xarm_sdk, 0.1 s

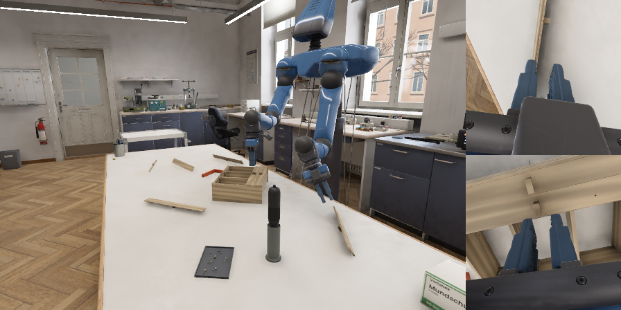R 543 207 151, 0 3 -100, 61 80 3, 20. L 432 615 94, -13 51 -85, 73 -53 -43, 18. Base. Camera 1129 1381 501, -37 -90 -23, -92 38 -2
right.set_servo_cartesian([542.5, 207.3, 151.0, 178.3, -1.0, 142.8])
right.set_gripper_position(178)
left.set_servo_cartesian([432.0, 614.8, 94.4, -153.4, -17.9, 45.5])
left.set_gripper_position(163)
base.move(0.0, 0.0, 0.0)

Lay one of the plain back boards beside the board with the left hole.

right.set_servo_cartesian([564.6, 207.1, 174.5, 173.9, -3.4, 137.4])
right.set_gripper_position(232)
left.set_servo_cartesian([432.1, 614.5, 94.7, -153.3, -17.9, 45.5])
